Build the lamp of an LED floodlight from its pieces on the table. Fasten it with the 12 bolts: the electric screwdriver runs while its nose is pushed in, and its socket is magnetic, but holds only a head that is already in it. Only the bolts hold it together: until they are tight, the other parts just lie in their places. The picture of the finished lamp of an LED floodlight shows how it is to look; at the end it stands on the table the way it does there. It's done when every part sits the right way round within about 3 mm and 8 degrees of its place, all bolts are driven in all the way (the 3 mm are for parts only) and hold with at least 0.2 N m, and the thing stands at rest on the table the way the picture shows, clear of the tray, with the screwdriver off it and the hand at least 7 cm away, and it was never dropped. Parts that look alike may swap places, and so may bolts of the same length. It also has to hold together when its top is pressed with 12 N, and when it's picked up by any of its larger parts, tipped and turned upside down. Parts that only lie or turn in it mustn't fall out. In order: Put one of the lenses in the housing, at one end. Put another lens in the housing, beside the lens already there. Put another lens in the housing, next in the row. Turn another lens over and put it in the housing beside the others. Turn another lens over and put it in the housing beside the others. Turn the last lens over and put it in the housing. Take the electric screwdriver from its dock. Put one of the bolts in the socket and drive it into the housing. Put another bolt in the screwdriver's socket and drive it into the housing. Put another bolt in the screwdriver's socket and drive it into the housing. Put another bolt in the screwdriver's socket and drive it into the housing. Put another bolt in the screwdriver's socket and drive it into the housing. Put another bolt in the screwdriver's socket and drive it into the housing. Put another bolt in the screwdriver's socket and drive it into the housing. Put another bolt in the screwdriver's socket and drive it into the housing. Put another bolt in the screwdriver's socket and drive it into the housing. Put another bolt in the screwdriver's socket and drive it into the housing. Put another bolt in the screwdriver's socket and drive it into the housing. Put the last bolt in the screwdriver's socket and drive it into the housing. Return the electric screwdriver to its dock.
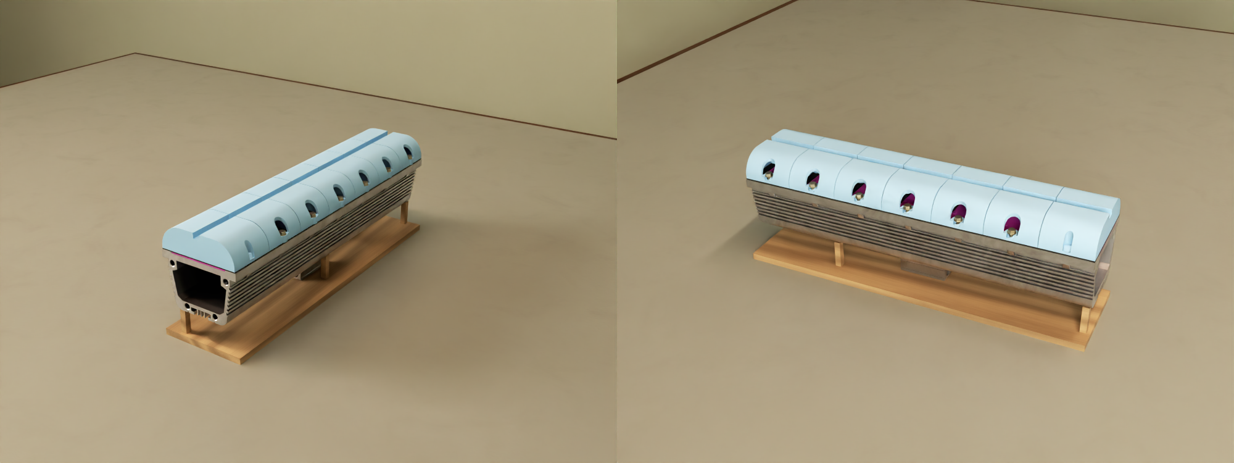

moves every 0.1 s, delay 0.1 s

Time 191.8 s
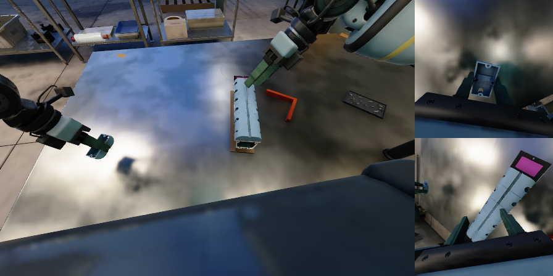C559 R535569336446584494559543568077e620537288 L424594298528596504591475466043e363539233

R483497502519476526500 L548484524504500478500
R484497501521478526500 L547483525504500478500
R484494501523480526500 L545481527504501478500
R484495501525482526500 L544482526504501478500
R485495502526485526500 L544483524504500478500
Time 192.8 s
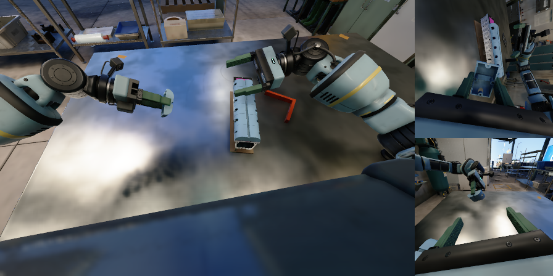C559 R518566339402516487483471594097e617568285 L475576324589544513545422458043e378556257

R488499499513498512500 L546480521504499479500
R491498499506499507500 L543481519504500480500
R494500499 L538485517503500482500
R497500500500500500500 L531489512502500487500
L523494508502499492500
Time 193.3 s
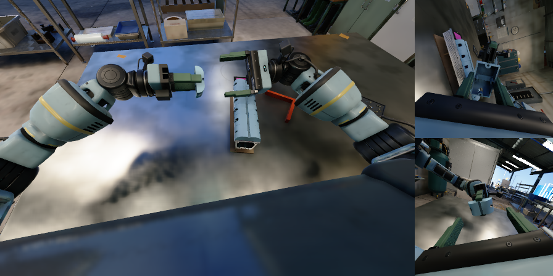C559 R513564338401500485487450585097e611576285 L499566335599508515514413452043e397571267

L514497505501499496500e512505505
L507500503
hold
hold
hold
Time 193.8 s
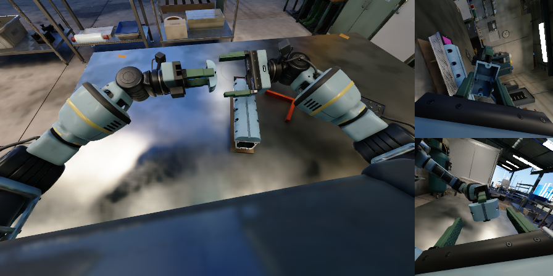C559 R512564338401500485487450585097e611576285 L506564338599500515508413451043e403574270

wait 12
R498500500
R494501499500499501500
R489500499499499501500
R485499499499499501500
R483498498
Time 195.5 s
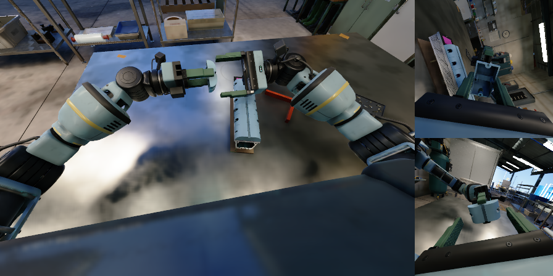C559 R509564338401499484487450586097e609576286 L506564338599500515508413451043e403574270

R483499497
R488499498
R494499499
R498500499
hold
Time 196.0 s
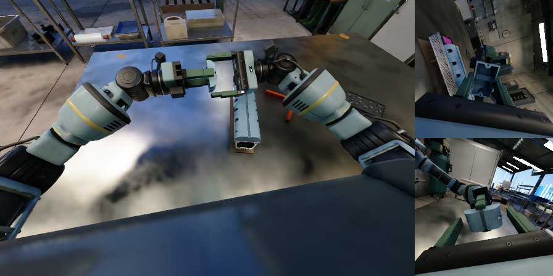C559 R503564337401498484487450586097e605577288 L506564338599500515508413451043e403574270

hold
R500500500500500500460
R500500500500500500460
R500500500500500500460
R500500500500500500460
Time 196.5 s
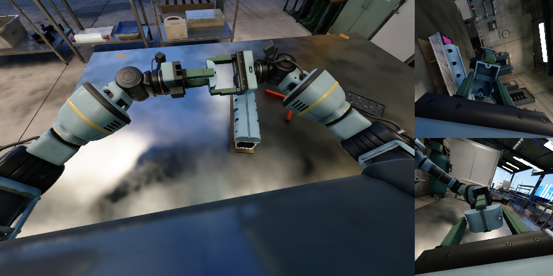C559 R502564337401498484487450586076e605577288 L506564338599500515508413451043e403574270

R500500500500500500490
R500500500500500500490
R500500500500500500490
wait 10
L500500500500500500523
hold
hold
hold
hold
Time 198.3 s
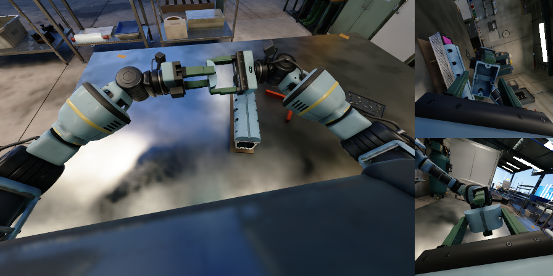C559 R502564337401498484487450586076e605577288 L506564338599500515508413451066e403574270

R503500501 L496500499
R506501502501500498500 L491499498
R510503506504500494500 L483500496500500501500
R513504511508499489500 L476501495500500503500
R516508516512498483500 L470504494499500508500e475484490
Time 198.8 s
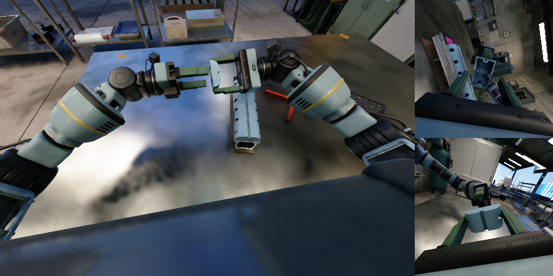C559 R506565339401505484484447583076e607575288 L500564337599501516509413451066e400574268

R517510521515497479500 L466506492498501513460
R519511524517496476500 L463508491497501519460
R520511525518495474500e492464517 L462509491496500524460
R521511525518493473500 L460510490496500527460
R521512525517492473500 L459511489496500528470e481456492
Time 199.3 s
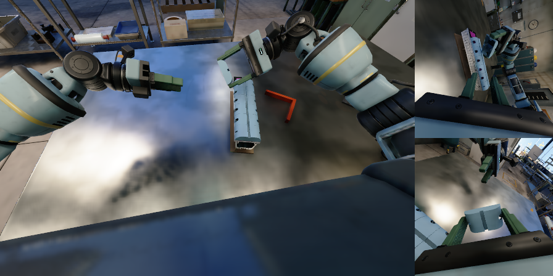C559 R516570351415550485453439563076e605560296 L481568332593534514537419455026e385560263

R521511525516491473500 L459510489495500528500
R521509524515490473500 L458508489495500528500
R521508525514488473500 L459508488495501528500
R521507526513487473500 L459508488495500528500e497469497
R521506526511487472500 L458508488496500528500
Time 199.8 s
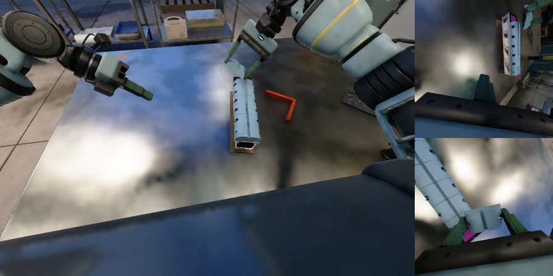C559 R528576365453588491416459535076e593544304 L458573326563577509573445461000e378540259

R521506524509487473500 L457506487496501528500
R519507521508488476500 L456505488495501528500
R515511518506490481500 L458504490495500527500e504480501
R509513512504493487500 L465503491496500523500
R504512506502496493500 L472503493497501519500
